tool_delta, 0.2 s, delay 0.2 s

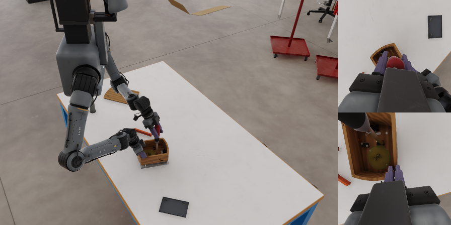R -113 1409 1289, 35 93 14, 35 0 -93, 8. L -28 1285 1346, 43 88 -21, -45 1 -89, 39. Base. Camera 2277, 2 64 77, 100 -3 0

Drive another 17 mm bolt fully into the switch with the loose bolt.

R498500505500500500501 L499499501500500500461
